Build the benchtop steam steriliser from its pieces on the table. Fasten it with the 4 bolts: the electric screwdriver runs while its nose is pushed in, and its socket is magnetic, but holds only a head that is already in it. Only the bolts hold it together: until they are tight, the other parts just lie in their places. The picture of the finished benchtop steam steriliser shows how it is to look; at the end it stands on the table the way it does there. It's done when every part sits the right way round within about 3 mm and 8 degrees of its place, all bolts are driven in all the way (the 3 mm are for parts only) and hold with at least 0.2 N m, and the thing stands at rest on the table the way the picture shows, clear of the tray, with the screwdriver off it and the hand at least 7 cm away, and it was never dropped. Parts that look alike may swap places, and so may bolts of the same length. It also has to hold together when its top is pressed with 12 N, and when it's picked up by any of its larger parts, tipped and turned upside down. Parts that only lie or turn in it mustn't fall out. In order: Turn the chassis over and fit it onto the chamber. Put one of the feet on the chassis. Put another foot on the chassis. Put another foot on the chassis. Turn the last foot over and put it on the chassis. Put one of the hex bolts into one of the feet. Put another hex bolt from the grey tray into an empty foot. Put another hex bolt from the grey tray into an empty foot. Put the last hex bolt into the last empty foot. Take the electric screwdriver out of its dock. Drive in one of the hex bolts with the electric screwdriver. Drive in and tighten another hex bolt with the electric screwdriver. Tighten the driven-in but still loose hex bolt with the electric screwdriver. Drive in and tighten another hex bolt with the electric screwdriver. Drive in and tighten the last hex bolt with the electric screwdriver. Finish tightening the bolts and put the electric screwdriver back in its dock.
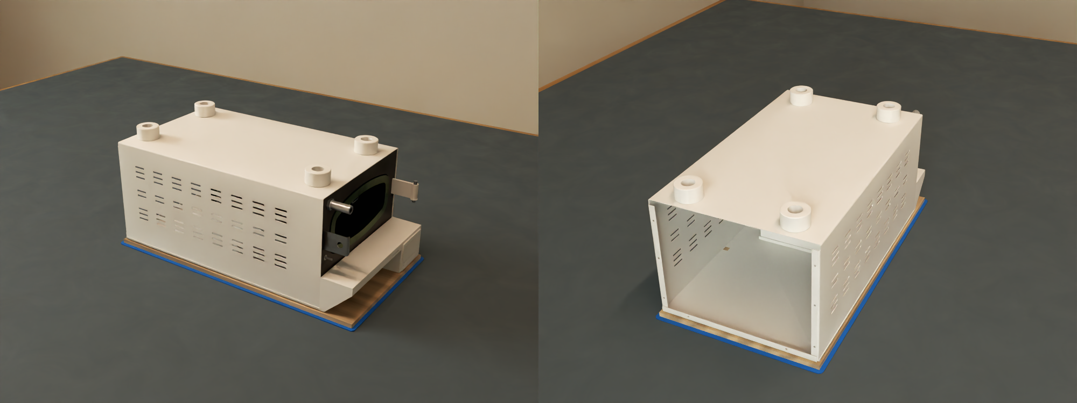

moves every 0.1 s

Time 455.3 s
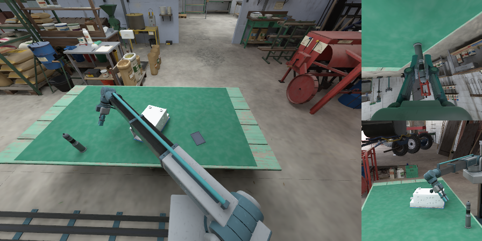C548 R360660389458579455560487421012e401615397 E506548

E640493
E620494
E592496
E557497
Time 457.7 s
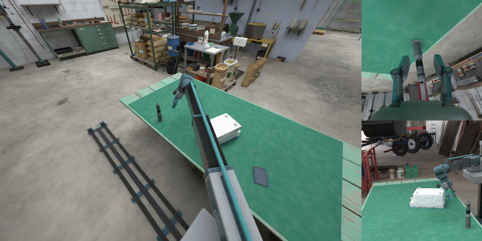C547 R487657440457590492494488401051e514607421 E544546

R446475504503498479500
R446476504504498479500
R446478505505499480500
R449483505505499481500
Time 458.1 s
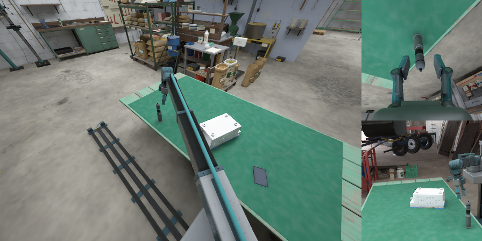C547 R466648442485599496494495400051e484596421 E544546

R454490505505500484500
R467499504504500488500
R479505502503500493500
R490506501502500496500
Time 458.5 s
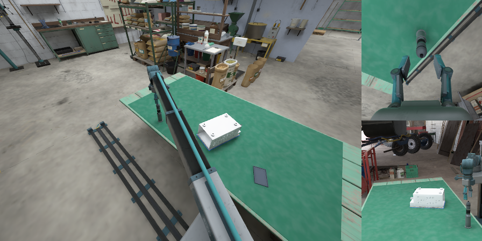C547 R455647443499600500494500400051e464593420 E544546

hold
hold
hold
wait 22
R500501500500500500496
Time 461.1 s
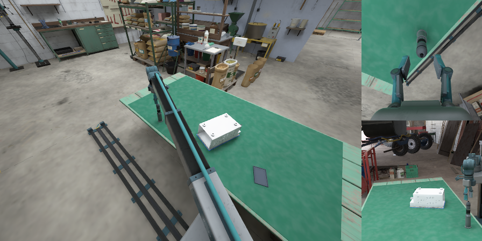C547 R454647443499600501494501400051e462594420 E544546

R500505499
R500511499
R499519500
R499527501
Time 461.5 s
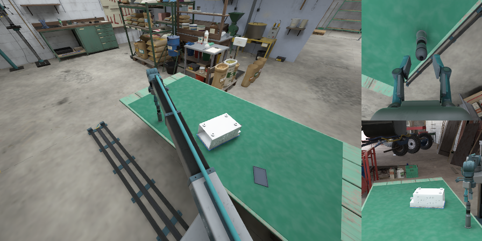C547 R454652443499600501494501400047e462597420 E544546

R499532501
R500534500
R500531500
R500526500
